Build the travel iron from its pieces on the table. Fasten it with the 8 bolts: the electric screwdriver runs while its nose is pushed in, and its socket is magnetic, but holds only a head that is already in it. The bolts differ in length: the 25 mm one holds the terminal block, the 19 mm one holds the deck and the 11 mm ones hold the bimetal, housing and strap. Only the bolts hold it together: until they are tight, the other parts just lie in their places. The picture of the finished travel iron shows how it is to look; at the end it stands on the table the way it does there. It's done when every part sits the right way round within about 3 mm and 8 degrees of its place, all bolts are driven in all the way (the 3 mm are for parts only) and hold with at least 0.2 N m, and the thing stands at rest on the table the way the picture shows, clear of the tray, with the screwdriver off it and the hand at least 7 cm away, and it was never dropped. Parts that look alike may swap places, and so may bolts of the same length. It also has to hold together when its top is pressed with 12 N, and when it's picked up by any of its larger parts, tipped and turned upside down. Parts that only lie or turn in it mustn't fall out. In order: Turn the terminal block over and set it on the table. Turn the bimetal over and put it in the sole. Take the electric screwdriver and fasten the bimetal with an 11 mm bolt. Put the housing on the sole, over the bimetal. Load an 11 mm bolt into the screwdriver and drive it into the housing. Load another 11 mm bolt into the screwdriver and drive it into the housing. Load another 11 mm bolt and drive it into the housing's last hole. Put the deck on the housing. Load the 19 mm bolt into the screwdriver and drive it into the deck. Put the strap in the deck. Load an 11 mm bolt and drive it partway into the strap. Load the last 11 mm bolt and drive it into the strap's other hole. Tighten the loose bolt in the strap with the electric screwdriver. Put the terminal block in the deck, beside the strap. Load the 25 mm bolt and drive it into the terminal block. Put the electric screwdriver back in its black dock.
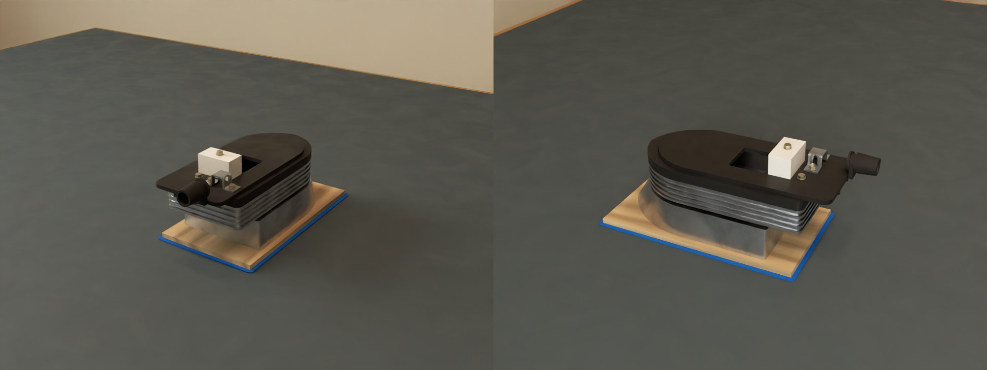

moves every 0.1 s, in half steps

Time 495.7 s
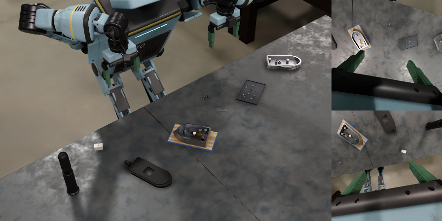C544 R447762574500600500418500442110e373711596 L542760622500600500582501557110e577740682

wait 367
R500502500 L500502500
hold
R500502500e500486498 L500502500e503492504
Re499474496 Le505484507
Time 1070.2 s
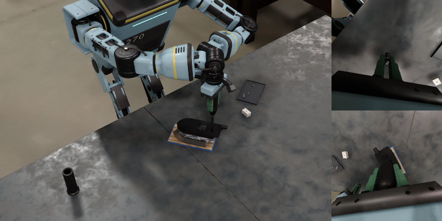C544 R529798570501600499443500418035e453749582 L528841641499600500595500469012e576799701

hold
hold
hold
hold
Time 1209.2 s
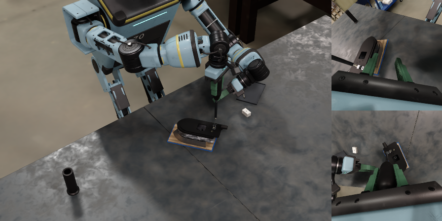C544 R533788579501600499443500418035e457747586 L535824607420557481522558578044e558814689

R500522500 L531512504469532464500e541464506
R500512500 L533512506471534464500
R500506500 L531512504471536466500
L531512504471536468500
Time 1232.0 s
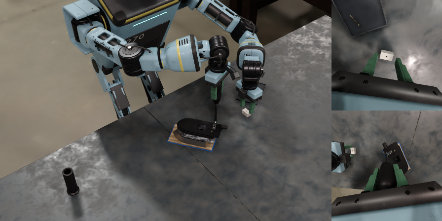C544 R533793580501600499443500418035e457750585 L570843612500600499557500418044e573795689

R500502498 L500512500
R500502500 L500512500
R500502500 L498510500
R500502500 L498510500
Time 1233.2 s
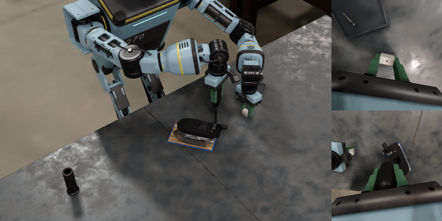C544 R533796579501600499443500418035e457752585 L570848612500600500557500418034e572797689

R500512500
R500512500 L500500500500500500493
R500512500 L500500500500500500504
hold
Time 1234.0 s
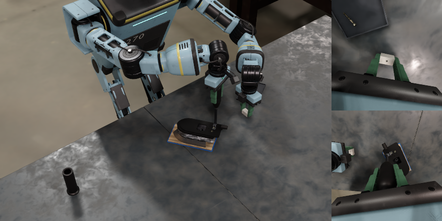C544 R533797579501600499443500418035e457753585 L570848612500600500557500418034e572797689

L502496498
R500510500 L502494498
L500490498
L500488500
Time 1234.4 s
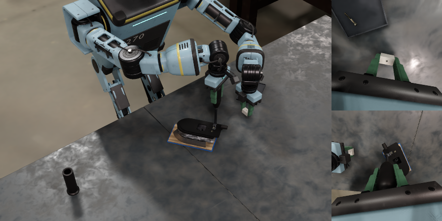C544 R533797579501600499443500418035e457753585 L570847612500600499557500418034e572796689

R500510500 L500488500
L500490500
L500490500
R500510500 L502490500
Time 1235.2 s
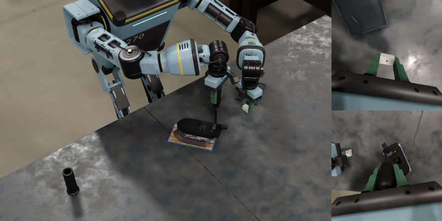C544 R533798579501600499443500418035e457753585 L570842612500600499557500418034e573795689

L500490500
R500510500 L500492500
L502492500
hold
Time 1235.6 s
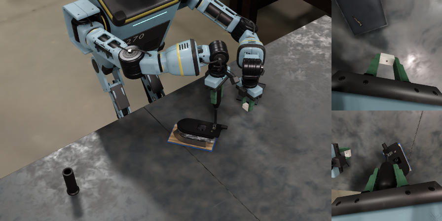C544 R533798579501600499443500418035e457753585 L570840612500600499557500418034e574794688

R500510500
hold
hold
R500510500
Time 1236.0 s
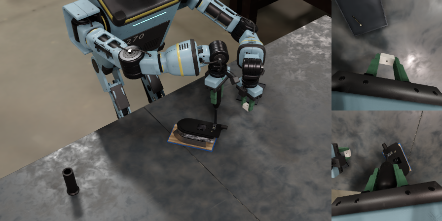C544 R533798579501600499443500418035e457753585 L570840612500600499557500418034e574794688

hold
hold
R500510500
hold
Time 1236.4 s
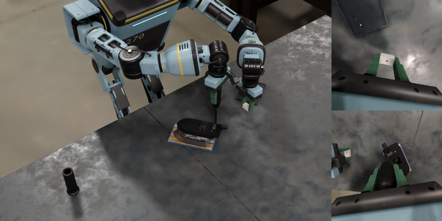C544 R533798579501600499443500418035e457753585 L570840612500600499557500418034e574794689

hold
R500510500
hold
hold
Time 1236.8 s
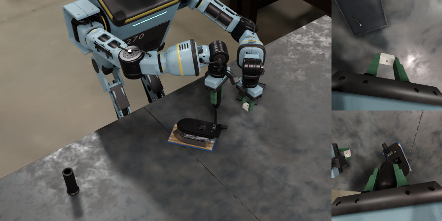C544 R533798579501600499443500418035e457753585 L570840612500600499557500418034e574794688

R500510500
hold
hold
R500510500
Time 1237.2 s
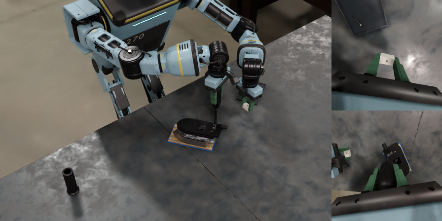C544 R533798579501600499443500418035e457753585 L570840612500600499557500418034e574794688

hold
hold
hold
hold
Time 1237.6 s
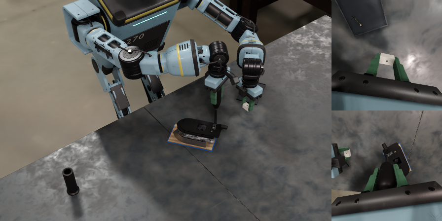C544 R533798579501600499443500418035e457753585 L570840612500600499557500418034e574794689

hold
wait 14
Re547664562 Le454562490
hold
hold
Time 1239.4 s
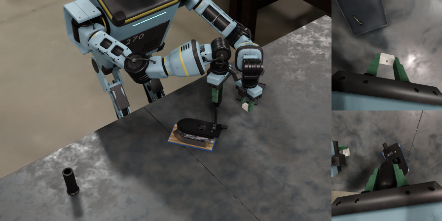C544 R534797581498600495447494415035e461763589 L570840612500600499557500418034e568802687

hold
R493512491 L498500498
R498504498 L498496498e506492501
R500498500 L500490500
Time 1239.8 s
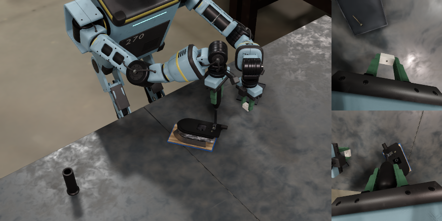C544 R533798579501600499444500417035e463773592 L570839612500600500557500418034e568801687

R500492500e497488494 L500484500e512484502
R498486500 L498478498
R496474503500502500500e497476492 L500474500e512480500
R498472500 L500474500
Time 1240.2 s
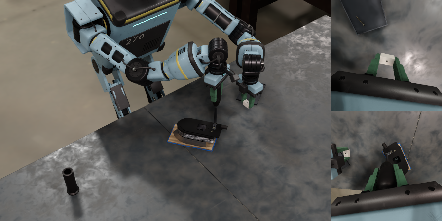C544 R533794579501600499442500418035e462770591 L570834612500600499557499418034e571797687

R499482496e497478494 L500480500e512480500
R499492492 L498486500
R494494485e490486489 L500490500e510484503
R491496481 L500494500
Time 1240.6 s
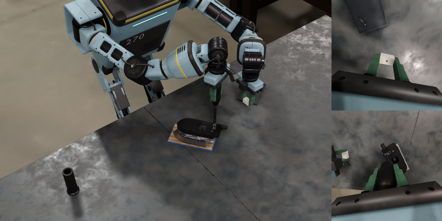C544 R532793577501600499442500418035e461766589 L570831612500600499557500418034e573794687

R491496479e490486489
R494498485
R497498490e493488493
R497500494
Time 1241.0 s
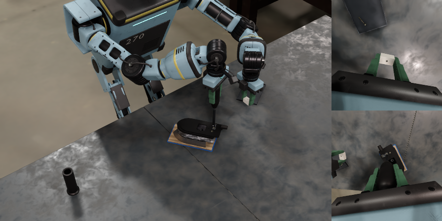C544 R531792574501600499443500418035e459764587 L570831612500600500557500418034e573793687

hold
hold
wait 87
R500500500
R502502500
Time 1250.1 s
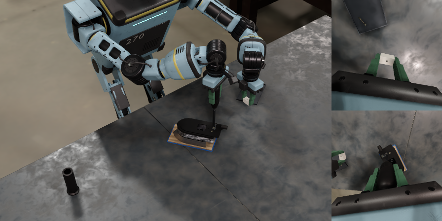C544 R531793574501600499442500418035e459764587 L570831612500600500557500418034e573793687

R502506502
R502508502
R502508500
R502508500
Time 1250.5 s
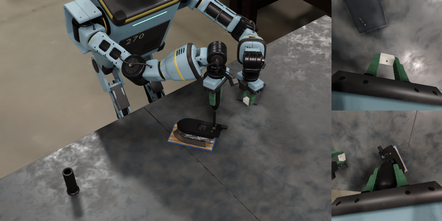C544 R532795574501600499442500418035e459764587 L570831612500600500557500418034e573793687

R500508500
R500508500
R500508500
R500508500
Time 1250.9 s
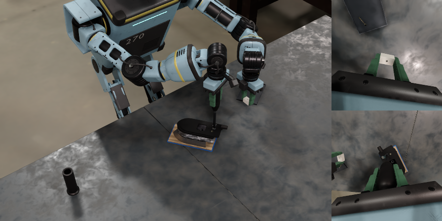C544 R532796574501600499443500418035e459765588 L570831612500600499557500418034e573793687

R500514500
R500516500
R500514500
R500514500
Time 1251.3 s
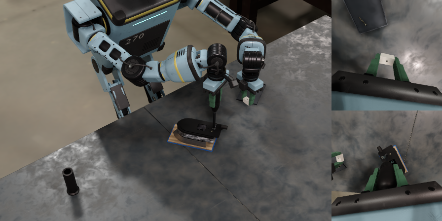C544 R531797574500600499443499418035e459766588 L570831612500600499557500418034e573793687

R502514500502500500500
hold
R500514500
R500514500
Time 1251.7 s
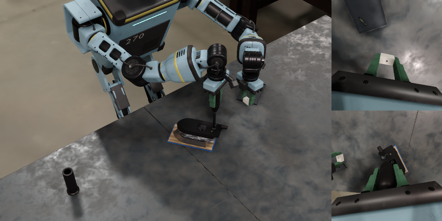C544 R532797574501600499443499418035e459766588 L570831612500600500557500418034e573793687

hold
hold
hold
hold
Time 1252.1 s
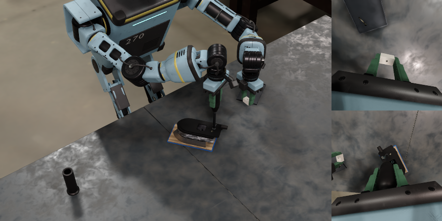C544 R532797574501600499443500418035e459766588 L570831612500600499557500418034e573793687

R500514500
hold
hold
hold
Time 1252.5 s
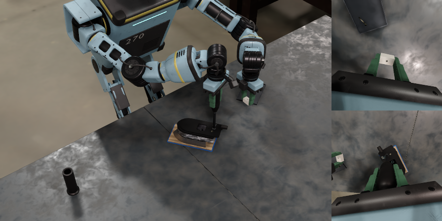C544 R532798574501600499443499418035e459766588 L570831612500600499557500418034e573793687

hold
hold
R500514500
hold
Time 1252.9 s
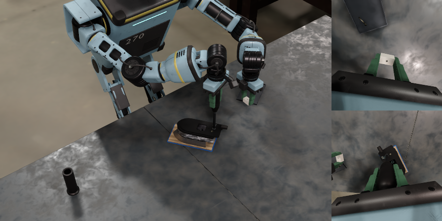C544 R532798574501600499443499418035e459766588 L570831612500600499557500418034e573793687

hold
hold
hold
R500514500
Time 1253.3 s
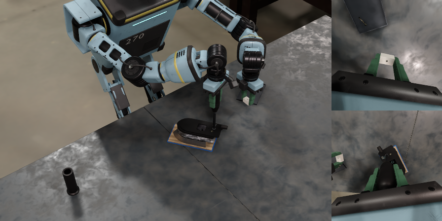C544 R532798574501600499443499418035e459766588 L570831612500600499557500418034e573793687

hold
hold
hold
hold
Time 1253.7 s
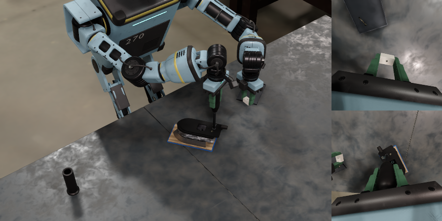C544 R532798574501600499443499418035e459767587 L570831612500600499557500418034e573793687

hold
hold
hold
R500510500
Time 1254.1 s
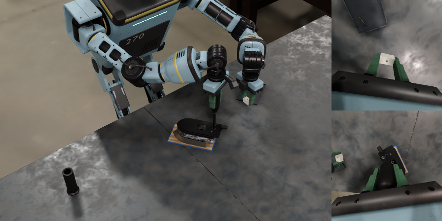C544 R532798574501600499444500417035e459767587 L570831612500600499557500418034e573793687

hold
hold
hold
hold
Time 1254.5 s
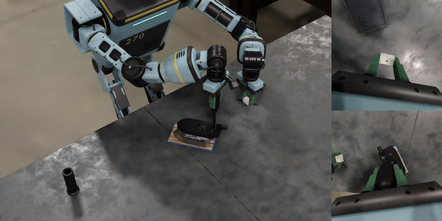C544 R532798574501600499443500418035e459767587 L570831612500600499557500418034e573793687

hold
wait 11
Re523552533
hold
hold
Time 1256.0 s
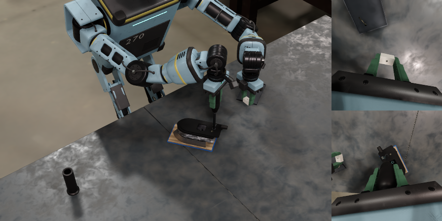C544 R532798574501600499443499418035e462772591 L570831612500600499557500418034e573793687

hold
hold
hold
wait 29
R500508500 L500500498
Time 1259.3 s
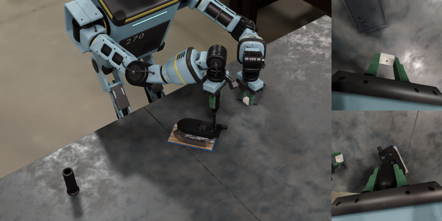C544 R532798574501600499443500418035e462773592 L570831612500600499557500418034e573793687

R500506500 L493498493500504500500
R500502500 L484496486500510500500e505484489
R500492500e497490494 L470492476500518500500
R498480498e494478489 L459486465500526500500
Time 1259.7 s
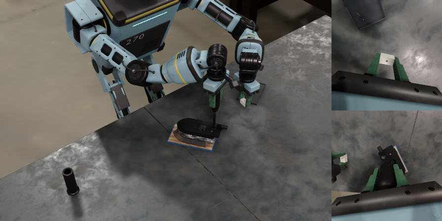C544 R532797574501600499443500418035e462772591 L565830608500600500548500412034e573790684

R492468497e488468484 L447480455500532500500
R479456495e478462475 L441480452500536500500
R464458489500502500500e463466463 L438480448498536500500
R447470483e445478453 L438484448498536500500
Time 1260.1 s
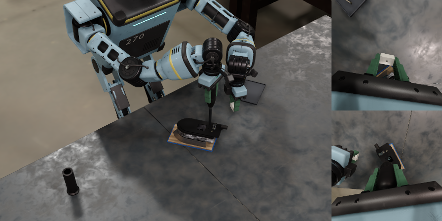C544 R526789572501600499442500419035e457765585 L552825597499600499523499403034e567787673

R431480479502504500500e430488447 L440482448500536500500
R420486477502504500500e420494448 L441480450500536500500
R414490474500504500500e413488454 L441484450498536500500
R414490474500504502500e407474456 L443488451498534500500
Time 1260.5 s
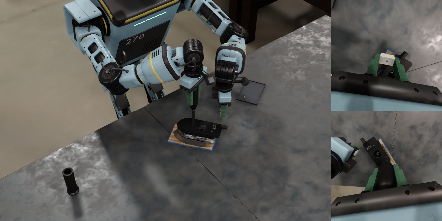C544 R508786566501600499439500420035e440763574 L539821585499600499495499400034e558782661

R416490473502504502500e406464463 L443492453500534498500
R414494474502504502500e403462469 L446502457500532500500
R414488474500504500500e402452477 L454504460498528500500
R414492474500504500500e403454485 L464520473500520500500
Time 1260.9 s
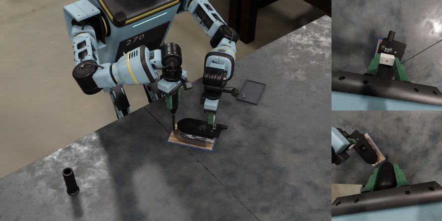C544 R489785560500600500437500422035e418754567 L528823576499600500472500404034e547778651

R418488473500504500500e406452495 L479522483498512500500e474496487
R416490475502504500500e413468500 L491526491500506500500
R418490473502504500500 L497522496
R418496473500504502500 L498518500500500500500
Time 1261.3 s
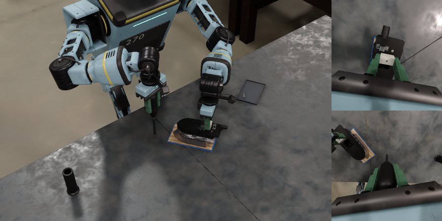C544 R471784554500600500435501424035e399748566 L526828574500600500468499405034e543779649

R428490478 L502502498
R441494484500502502500
R460496487e467496507
R477496491500502500500
